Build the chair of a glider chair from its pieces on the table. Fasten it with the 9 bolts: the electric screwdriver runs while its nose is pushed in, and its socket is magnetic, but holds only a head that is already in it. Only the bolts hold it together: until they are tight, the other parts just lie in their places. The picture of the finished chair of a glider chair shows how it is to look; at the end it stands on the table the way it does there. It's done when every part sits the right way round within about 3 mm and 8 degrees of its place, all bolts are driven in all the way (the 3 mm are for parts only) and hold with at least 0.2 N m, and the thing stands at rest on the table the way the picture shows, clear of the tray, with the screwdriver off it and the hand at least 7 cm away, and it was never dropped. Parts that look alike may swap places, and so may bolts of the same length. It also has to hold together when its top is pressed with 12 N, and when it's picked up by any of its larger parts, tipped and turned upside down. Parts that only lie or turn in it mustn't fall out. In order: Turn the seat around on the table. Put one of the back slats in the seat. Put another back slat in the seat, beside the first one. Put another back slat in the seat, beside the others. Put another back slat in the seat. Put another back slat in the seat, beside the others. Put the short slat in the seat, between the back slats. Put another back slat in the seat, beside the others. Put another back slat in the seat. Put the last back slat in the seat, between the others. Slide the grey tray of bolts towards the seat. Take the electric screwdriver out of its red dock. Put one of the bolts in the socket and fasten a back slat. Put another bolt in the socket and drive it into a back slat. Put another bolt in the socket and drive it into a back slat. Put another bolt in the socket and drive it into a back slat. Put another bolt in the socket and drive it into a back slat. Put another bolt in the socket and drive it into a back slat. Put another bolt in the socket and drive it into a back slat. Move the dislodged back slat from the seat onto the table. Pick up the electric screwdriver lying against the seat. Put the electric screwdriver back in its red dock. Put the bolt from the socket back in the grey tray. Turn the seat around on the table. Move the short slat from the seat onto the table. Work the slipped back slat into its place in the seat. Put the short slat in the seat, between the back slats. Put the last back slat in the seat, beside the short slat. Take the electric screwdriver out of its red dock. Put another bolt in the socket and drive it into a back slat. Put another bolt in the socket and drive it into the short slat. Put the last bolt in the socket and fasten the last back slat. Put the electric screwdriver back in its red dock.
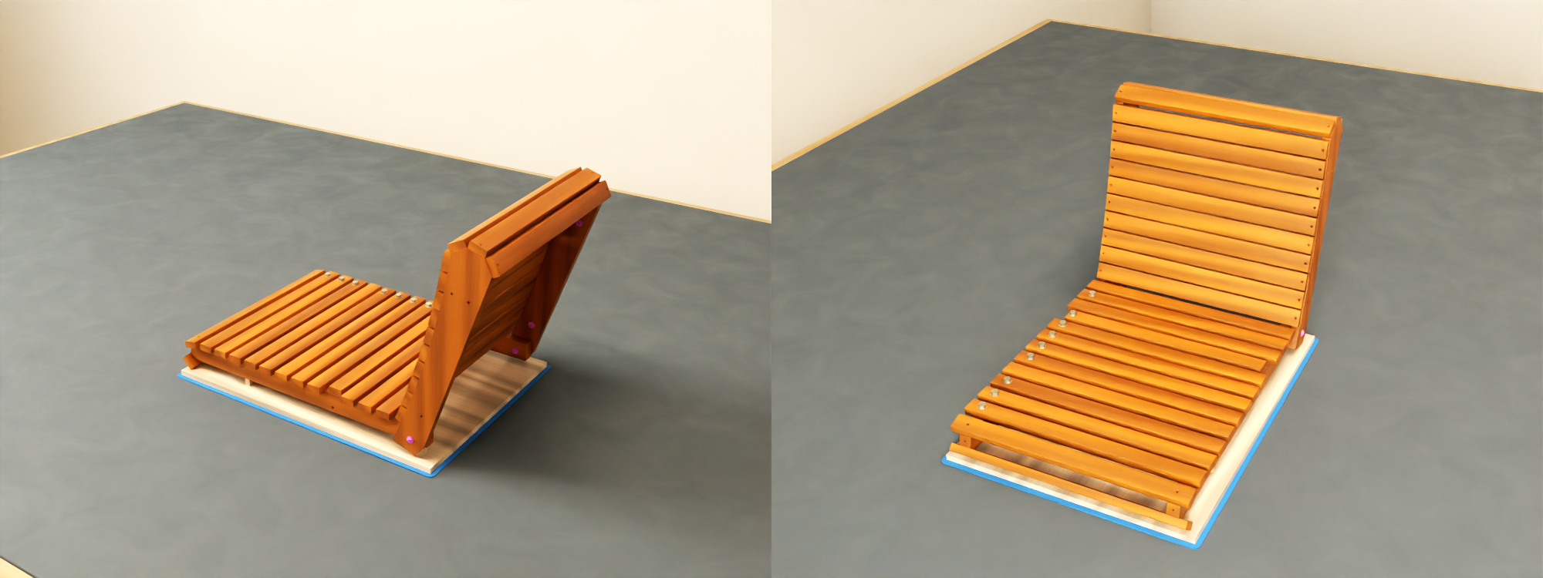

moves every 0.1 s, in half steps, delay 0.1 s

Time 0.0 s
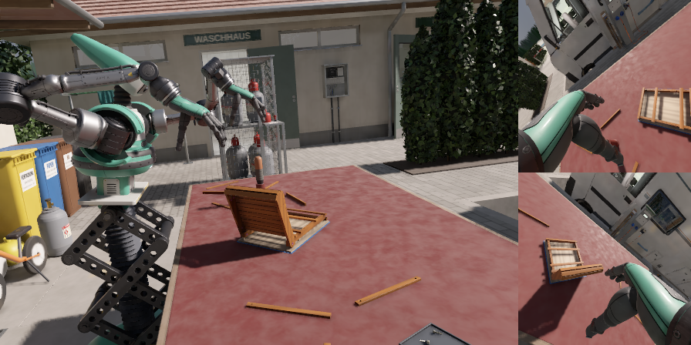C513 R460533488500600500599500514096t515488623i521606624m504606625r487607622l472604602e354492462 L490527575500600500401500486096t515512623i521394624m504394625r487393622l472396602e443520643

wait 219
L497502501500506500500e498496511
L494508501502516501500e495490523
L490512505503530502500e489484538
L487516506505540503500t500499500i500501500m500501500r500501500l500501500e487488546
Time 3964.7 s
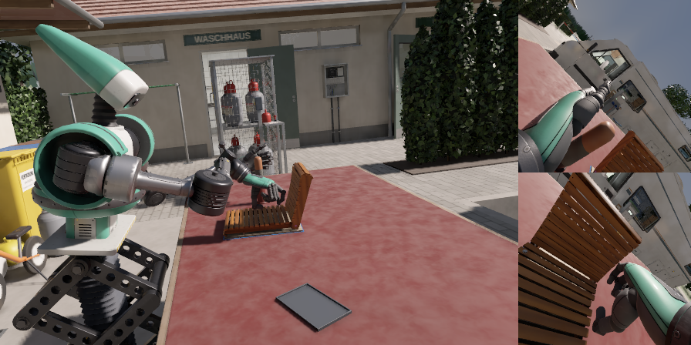C513 R504599535517598486598481492030t516516607i516578608m506543574r490540566l479539560e467559458 L501573621560495420421509440000t565405580i523419605m505416611r487422606l468432591e385591596

L489500567
L492500552
L494498532
L496498514
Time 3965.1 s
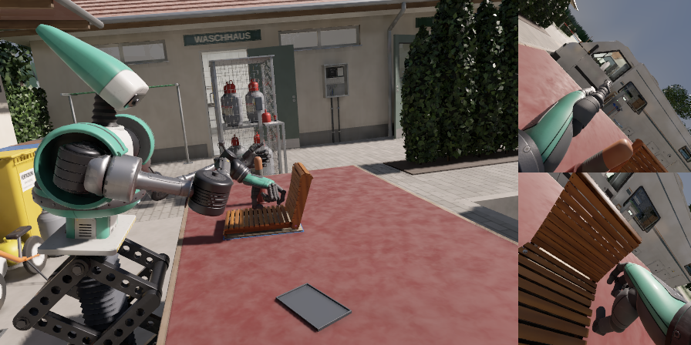C513 R504599535517598486598481492030t516516607i516578608m506543574r490540566l479539560e467559458 L500573634560495420421509440000t565405580i523419605m505416611r487422606l468432591e389587601

hold
hold
hold
hold
L500500500
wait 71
L501500503
L499504516500500507500
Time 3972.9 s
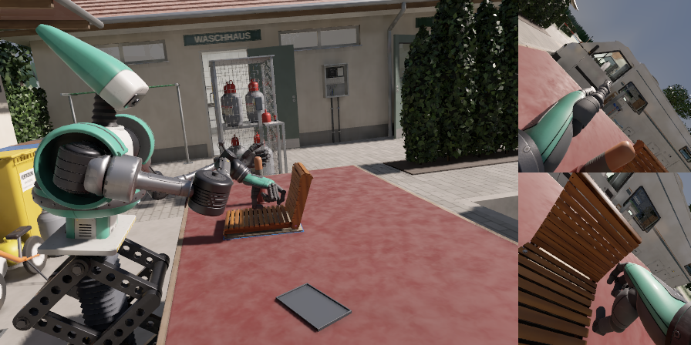C513 R504599535517598486598481492030t516516607i516578608m506543574r490540566l479539560e467559458 L499573635560495420421509440000t565405580i523419605m505416611r487422606l468432591e390586601

L499508523498500513500
L498510513497498515500
L502510494497498512500
L503506481
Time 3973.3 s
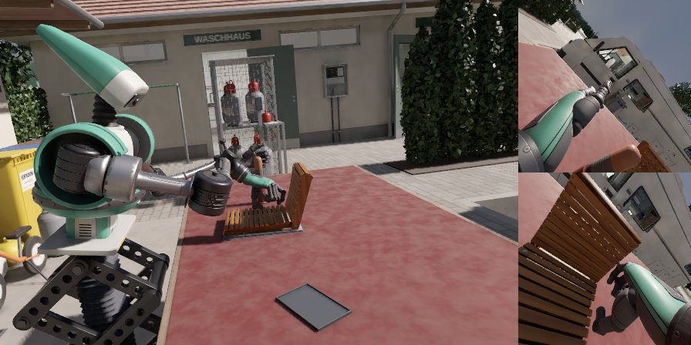C513 R504599535517598486598481492030t516516607i516578608m506543574r490540566l479539560e467559458 L499575637561499421421502439000t565405580i523419605m505416611r487422606l468432591e390583604

L504500479
L503498485
hold
L498498499
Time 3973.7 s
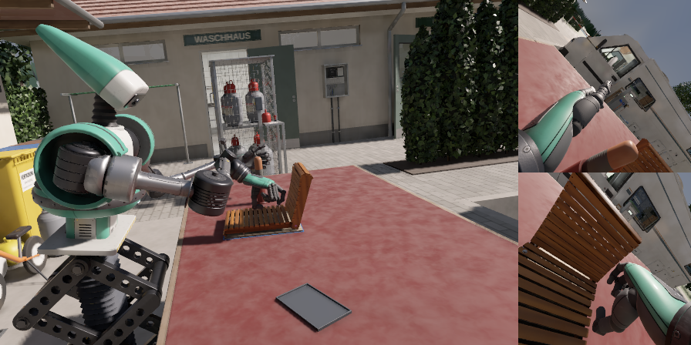C513 R504599535517598486598481492030t516516607i516578608m506543574r490540566l479539560e467559458 L500575634561500421421500439000t565405580i523419605m505416611r487422606l468432591e387584603

hold
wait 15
L503500492
L505500470
L509500446e479510489
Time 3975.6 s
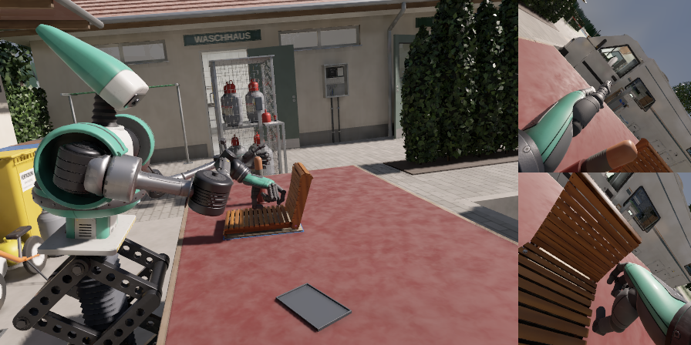C513 R504599535517598486598481492030t516516607i516578608m506543574r490540566l479539560e467559458 L500575633561500421421500439000t565405580i523419605m505416611r487422606l468432591e387584603

L511498428
L513498422
L512500424
L511500436
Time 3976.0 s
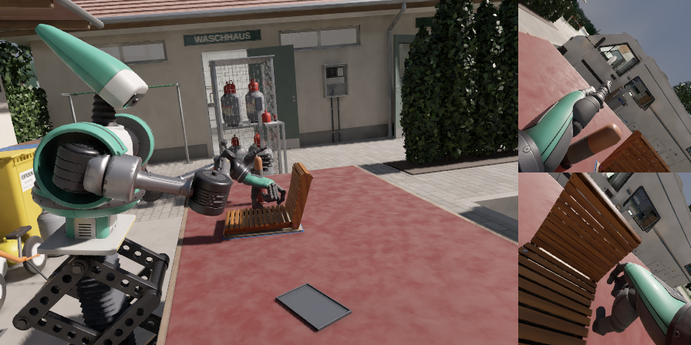C513 R504599535517598486598481492030t516516607i516578608m506543574r490540566l479539560e467559458 L502575619561500421421500439000t565405580i523419605m505416611r487422606l468432591e383587600

L507500449
L504500462
L497498472
L490498479
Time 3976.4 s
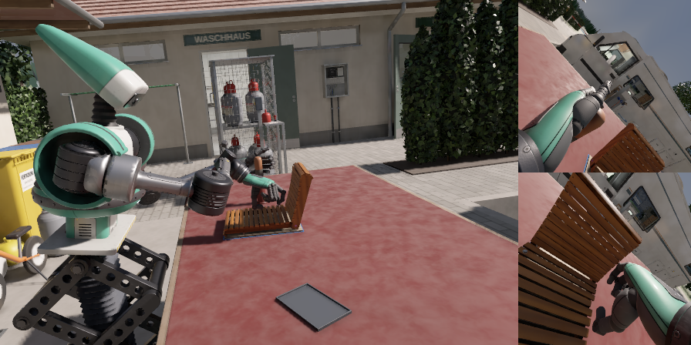C513 R504599535517598486598481492030t516516607i516578608m506543574r490540566l479539560e467559458 L504575610561500421421500439000t565405580i523419605m505416611r487422606l468432591e380589597

L483500486
L480498490
L487500494
Lt499500500
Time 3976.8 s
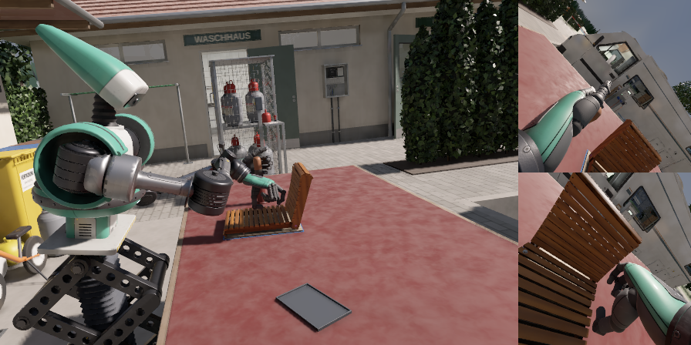C513 R504599535517598486598481492030t516516607i516578608m506543574r490540566l479539560e467559458 L501575607561500421421501439000t565405580i523419605m505416611r487422606l468431591e376590596

L498500496499500502500
Li500511495m500512494r501511494
Li500513493m500514492r501513492
Li499513493m500514492r501513492
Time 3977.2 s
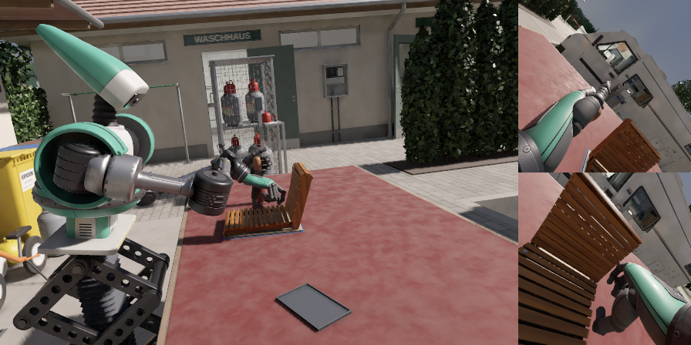C513 R504599535517598486598482492030t516516607i516578608m506543574r490540566l479539560e467559458 L501575607561500420420501439000t564405579i523425602m505422608r487428603l468431591e376590596

Li499511491m500512490r500511491
Li500509491m500511490r500510490
Li500508490m500509489r500509490
Li500506490m500507489r501507489
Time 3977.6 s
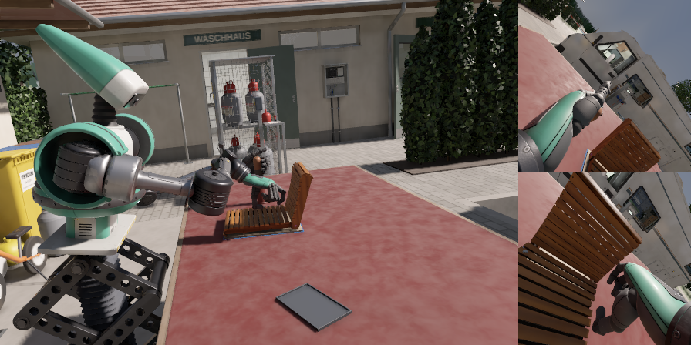C513 R504599535517598486598482492030t516516607i516578608m506543574r490540566l479539560e467559458 L501575607560500420420501440000t564405579i522439591m505438595r487442590l468431591e376590596

Li500506490m500506489r500506489
Li500499502m500507488r500499501
Lm500507488
Li500500499m500500499r500500499l501505496
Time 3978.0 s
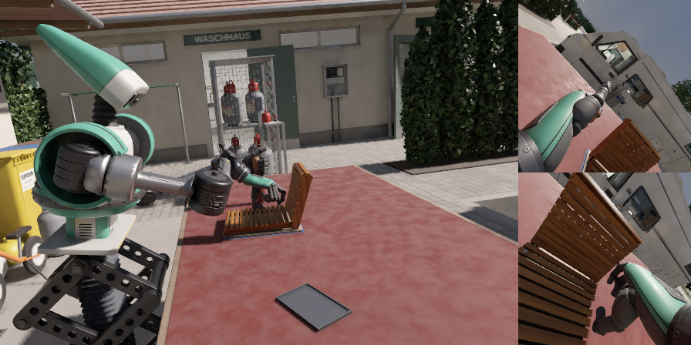C513 R504599535517598486598482492030t516516607i516578608m506543574r490540566l479539560e467559458 L501575607561500420420501439000t565405579i522443587m505447583r488446586l468431591e376590596

Li500501498m500501499r500501498
Lm500501498l501505496
Li500502497m500501497r500501497l501504498
Lm500501497r500502497l501504498
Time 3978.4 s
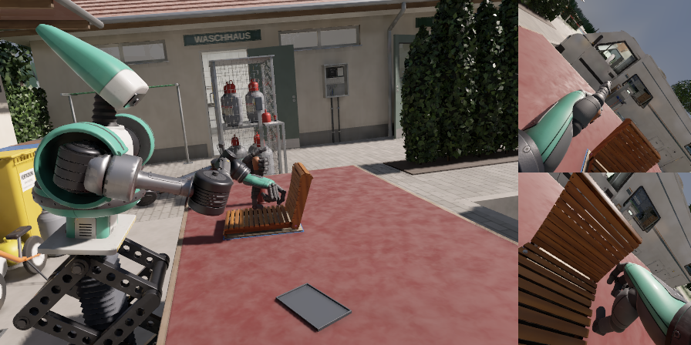C513 R504599535517598486598482492030t516516607i516578608m506543574r490540566l479539560e467559458 L501575607561500420420501439000t565405579i522443585m505447584r488447585l469435587e376590596

Lm500501497l500504498
Li500502497l500503498
Lr500501497
Lm500501497
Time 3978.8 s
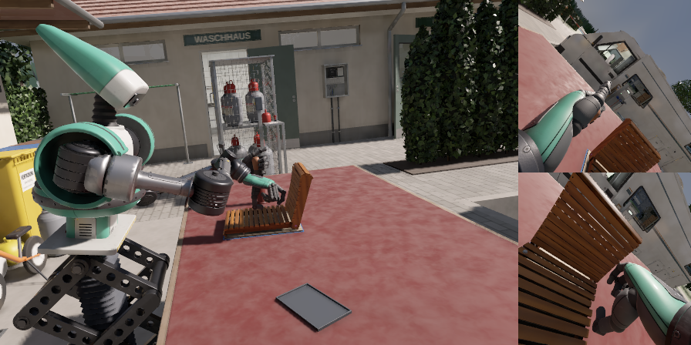C513 R504599535517598486598482492030t516516607i516578608m506543574r490540566l479539560e467559458 L501575607561500420420501439000t565405579i522445584m505447584r488448584l469438585e376590596

Lr500501497
Lm500501497
L498500499
L506500506r500501497
L512498510m500501497
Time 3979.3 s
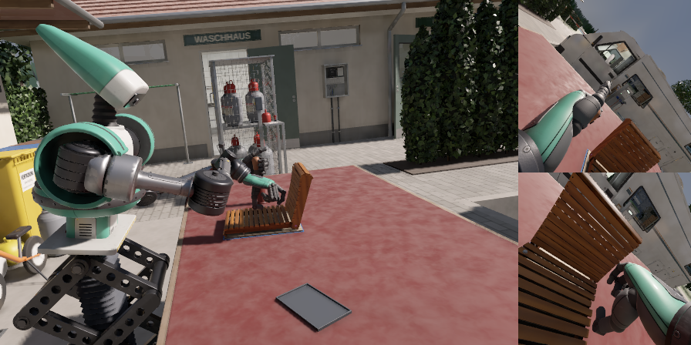C513 R504599535517598486598482492030t516516607i516578608m506543574r490540566l479539560e467559458 L501575607561500420420501439000t565405579i522445584m505447584r488448583l469439585e376590596

L509492508i500502497r500501497l500501499
L504482505m500501497r500501497l500501499e497486515
L501466503
L499448502m500501497r500501497l500501499
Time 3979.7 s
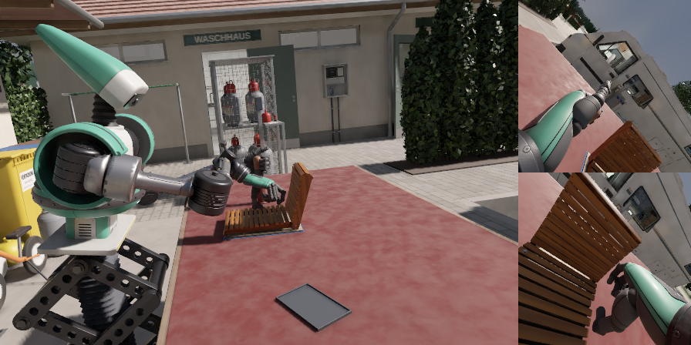C513 R504599535517598486598481492030t516516607i516578608m506543574r490540566l479539560e467559458 L502574608561499421421500439000t565405579i522446583m505448583r488449583l469440584e378589597

L499432502m500501497
L500422500r500501497
L501420498m500501497l500501499
L498426499r500501497e495458537
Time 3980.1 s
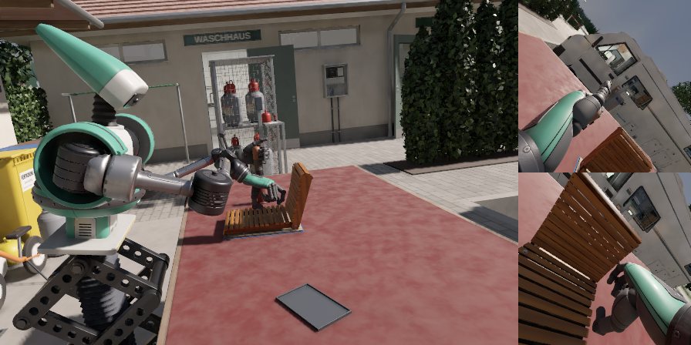C513 R504599535517598486598481492030t516516607i516578608m506543574r490540566l479539560e467559458 L503562609561499421421500439000t565405579i522447583m505449583r488450582l469441583e377583603

L498438499
L499454497m500501497r500501497l501501499
L499474497
Li500501497
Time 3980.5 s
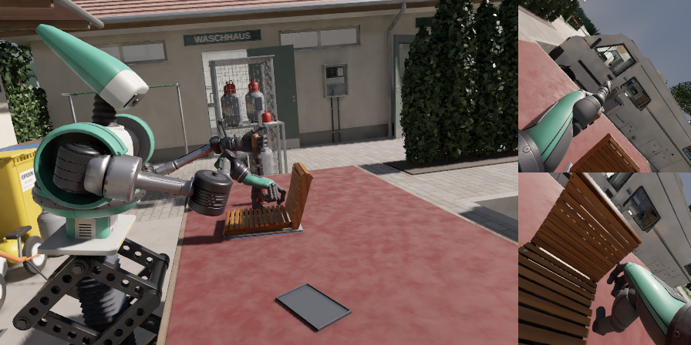C513 R504599535517598486598481492030t516516607i516578608m506543574r490540566l479539560e467559458 L503550609561500421421500439000t565405579i522447583m505450582r488451582l469441582e376577609

Lm500501496r500501497l500501499
hold
Li500501497l500501499
Lr500501497l500501499
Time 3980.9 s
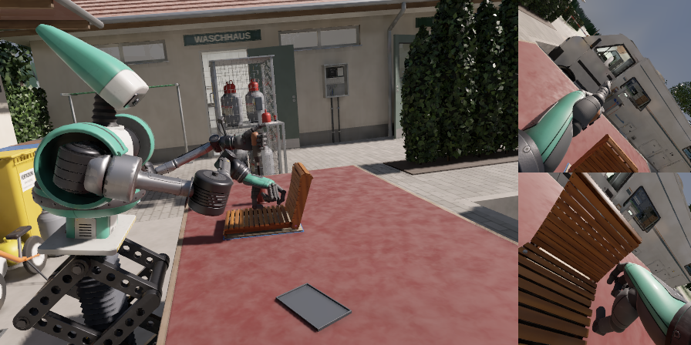C513 R504599535517598486598481492030t516516607i516578608m506543574r490540566l479539560e467559458 L503549609561499421421500439000t565405579i522447583m505450582r488452581l470442581e376576609

Lm500501496
Li500501497l500501499
Lr500501497
Ll500501499
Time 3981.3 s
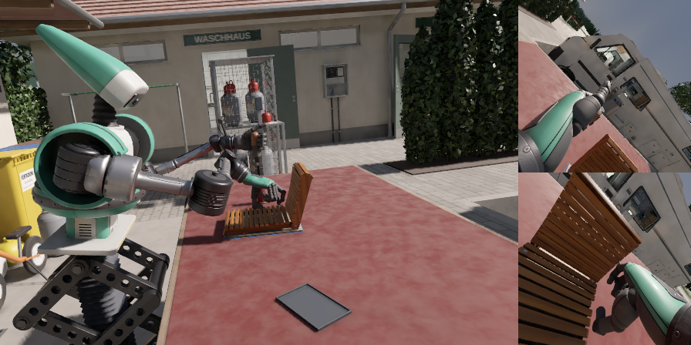C513 R504599535517598486598481492030t516516607i516578608m506543574r490540566l479539560e467559458 L503549609561499421421500439000t565405579i522447582m505451582r488452581l470443581e376576609

Li500501497m500501496
Lr500501497
Ll500501499
Li500501497
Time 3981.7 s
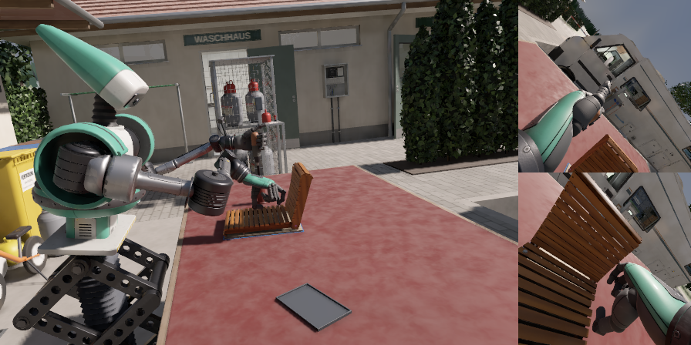C513 R504599535517598486598481492030t516516607i516578608m506543574r490540566l479539560e467559458 L503549609561499421421500439000t565405579i522448582m505451582r488453581l470443581e376576609

hold
Lr500501497
Li500501497m500501496
hold
hold
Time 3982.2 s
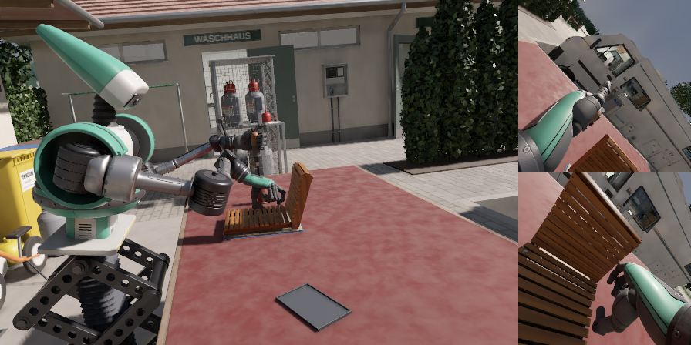C513 R504599535517598486598481492030t516516607i516578608m506543574r490540566l479539560e467559458 L503549609561499421421500439000t565405579i522448582m505452582r488453581l470444581e376576609

Li500501497
Ll500501499
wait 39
R500498500500498500500 L499494497
R499498502498494499500 L498484492502502501500
R499496504498490496500 L496480476502504501500
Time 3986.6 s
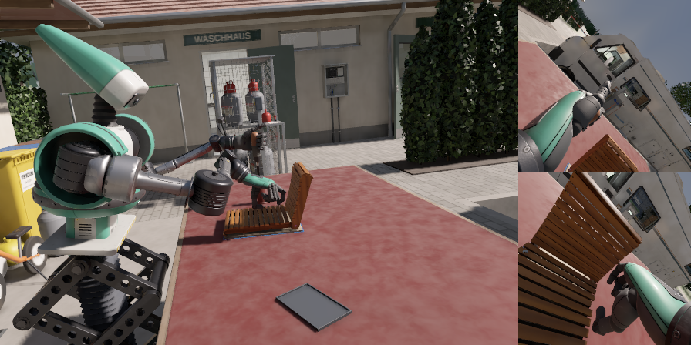C513 R504599536517598486598482493030t516516607i516578608m506543574r490540566l479539560e467559458 L503549608561499421421500439000t565405579i522449582m505452582r488454580l470444580e376576609

R499496504496486495500 L495486453500508500500
R498494506494482494500 L494500432500510500500
R498494506493480493500e508486491 L494510415499514502500
R497492508494478491500 L493514405499516502500r500501497e491504496
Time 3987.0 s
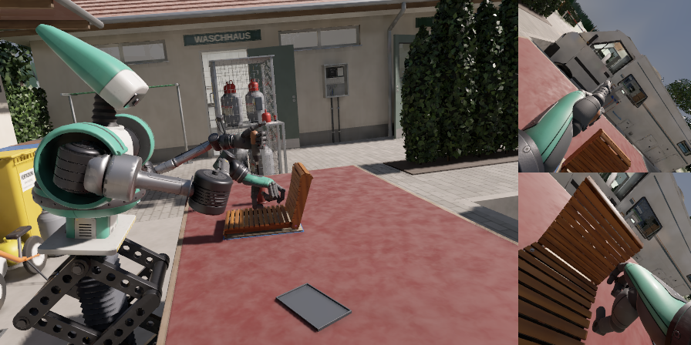C513 R504598536521597485598479501030t516516607i516578608m506543574r490540566l479539560e467558457 L502547600558499418418499442000t565405579i522449582m505452582r488454580l470444580e376576609

R497492508494476491500 L493516402499518502500
R497492508493476493500 L491514404500516500500
R498494506493478493500 L493514409500516500500e501502498
R498494506494482494500 L493516416500514500500
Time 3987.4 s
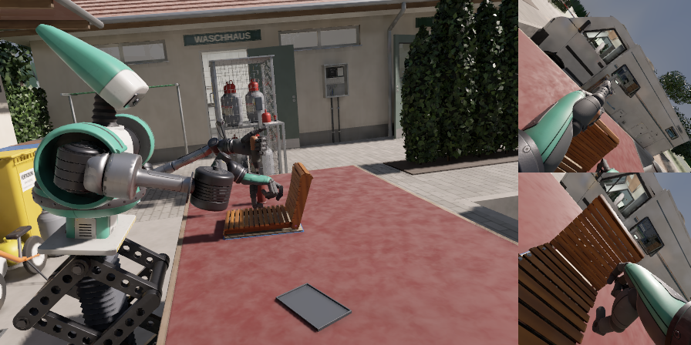C513 R504597538529594484595474518030t516516607i516578608m506543574r490540566l479539560e469556455 L500550581548498412412498452000t565405579i522449582m505452581r488454580l470444580e375577608

R498494506496484495500 L494516429500512500500
R498496506496486495500 L493522441500510500500
R499496504496486495500 L495528456500508500500
R498496503496488495500 L497532472
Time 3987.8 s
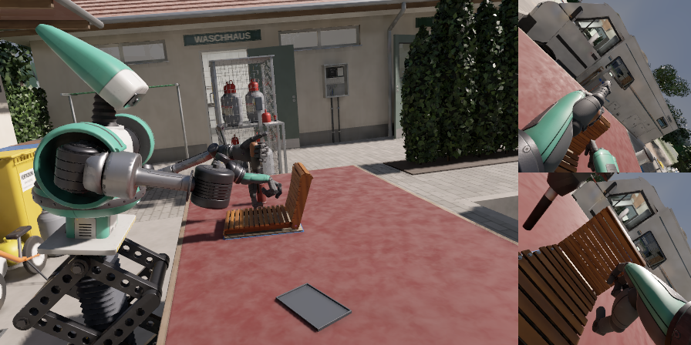C513 R504596539535593485591471530030t516516607i516578608m506543574r490540566l479539560e470554453 L499554566540497409409498460000t565405579i522449582m505452581r488454580l470444580e375579607

R499496502498490496500 L498528489502502501500
R499496502498494499500 L499522497
hold
R500498500500498500500
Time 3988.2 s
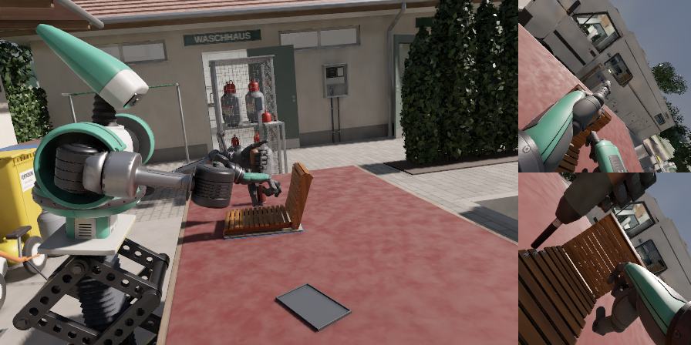C513 R504595540538591485588469537030t516516607i516578608m506543574r490540566l479539560e470553452 L498560563538497408408498462000t565405579i522449582m505452581r488454580l470444580e375582604

R498500499 L497498501
R498500499
hold
L500498500
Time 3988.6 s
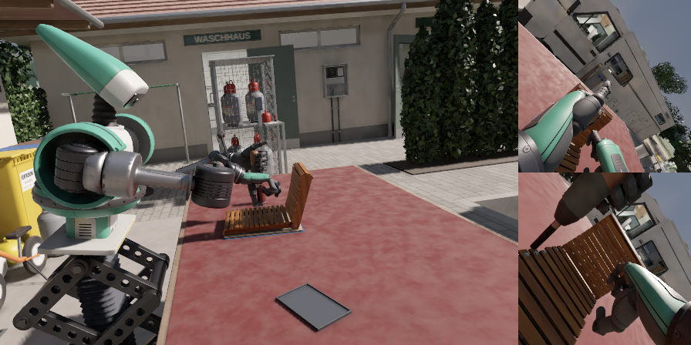C513 R504595540538591486587469538030t516516607i516578608m506543574r490540566l479539560e470553452 L498560563538497408408498462000t565405579i522449582m505452581r488454580l470444580e375583603

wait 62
L499504497
L501508496502500501500
L501512496
L501512496503500502500
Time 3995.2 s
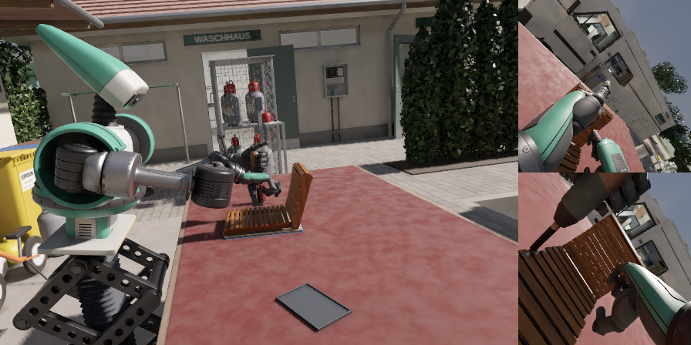C513 R504595540538591486587469538030t516516607i516578608m506543574r490540566l479539560e470553452 L498561562538497408408498462000t565405579i522449582m505452581r488454580l470444580e375583603

L499514497
L498512499
L498508499
L500504500
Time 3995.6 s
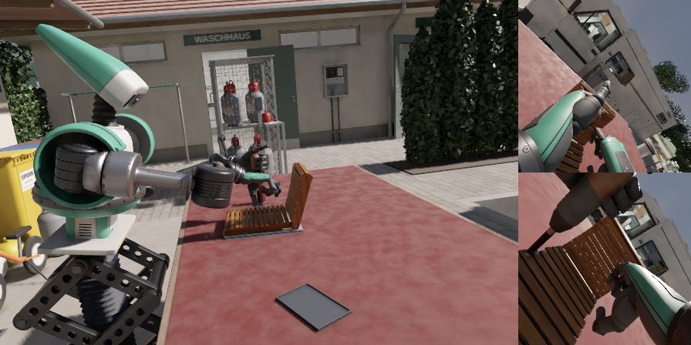C513 R504595540538591486587469538030t516516607i516578608m506543574r490540566l479539560e470553452 L498564562538498408408497462000t565405579i522449582m505452581r488454580l470444580e375584602

L500502500
hold
hold
hold
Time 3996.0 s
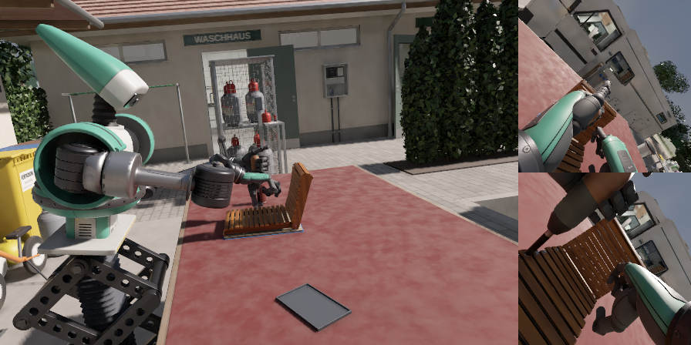C513 R504595540538591486587469538030t516516607i516578608m506543574r490540566l479539560e470553452 L498565562538498408408497462000t565405579i522449582m505452581r488454580l470444580e375584602

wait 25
L498498499
L497500498501500498500
hold
L498502499
L498502499
L498504499
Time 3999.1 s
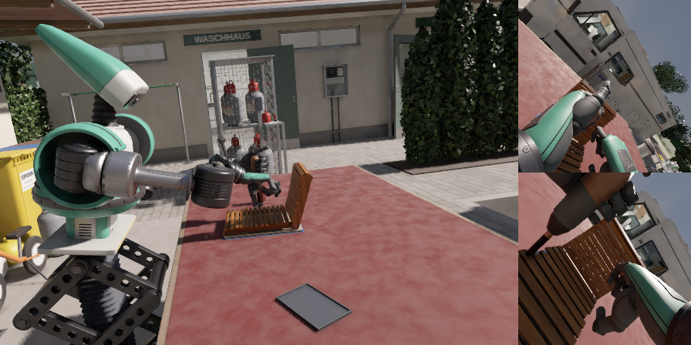C513 R504595540538591486587469538030t516516607i516578608m506543574r490540566l479539560e470553452 L498566562538498408408498462000t565405579i522449582m505452581r488454580l470444580e374585601

hold
hold
L500502500
hold
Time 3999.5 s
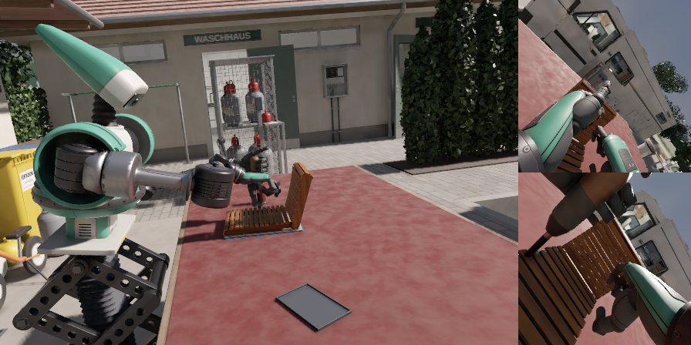C513 R504595540538591486587469538030t516516607i516578608m506543574r490540566l479539560e470553452 L498566561538498408408498462000t566405579i522449582m505452581r488454580l470444580e374585600

hold
hold
hold
hold
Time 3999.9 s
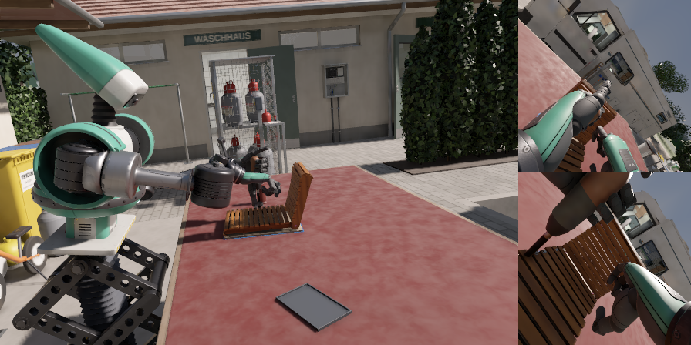C513 R504595540538591486587469538030t516516607i516578608m506543574r490540566l479539560e470553452 L498566561538499408408498462000t566405579i522449582m505452581r488454580l470444580e374585601

hold
hold
hold
hold
